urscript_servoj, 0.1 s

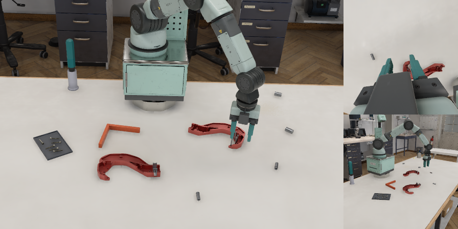R joints -31 51 10 90 -12 40 61, 429 298 131, -1 0 -100, -26 -96 1, 48. Camera 1730 -39 1091, -83 6 -56, 4 100 5
servoj([-0.5392, 0.8953, 0.1704, 1.5680, -0.2093, 0.7002, 1.0684])
rq_move(125)

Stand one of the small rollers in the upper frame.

servoj([-0.6182, 0.9997, 0.1578, 1.3981, -0.1944, 0.7629, 1.1242])
rq_move(144)
